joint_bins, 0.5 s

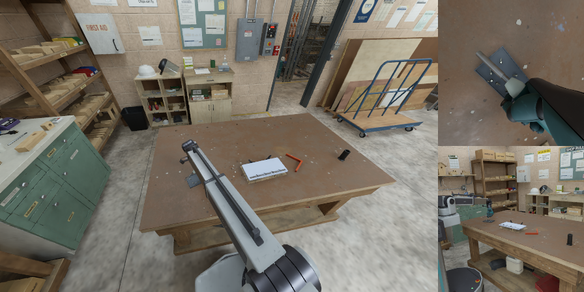R joints -18 81 226 -15 -97 -6, 642 146 72, -67 -48 -57, 61 10 -79, 0, tips 36 65 102, 19 31 74, 5 28 74, -8 26 68, -20 27 69. Torso joints 645. Base. Camera 37 157 872, 73 -13 -67, -18 -98 0

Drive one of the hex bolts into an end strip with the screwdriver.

140 125 113 161 103 219 0 128 128 128 128 128 128 128 128 128 128 128 128 128 128 128 128 128 128 128
